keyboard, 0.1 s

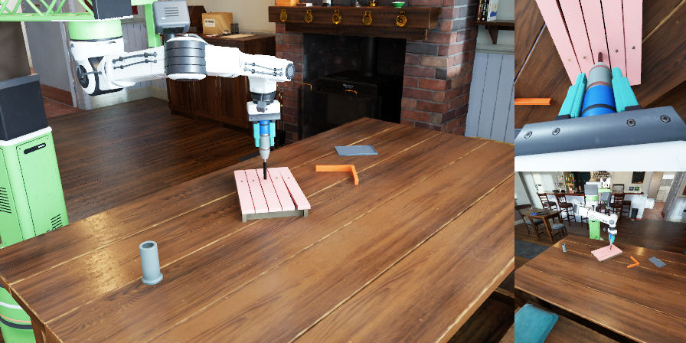R 7 460 1433, 0 100 0, -99 0 -11, 35. Base. Camera 625, -1 36 93, 100 3 0

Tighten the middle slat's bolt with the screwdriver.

> x35
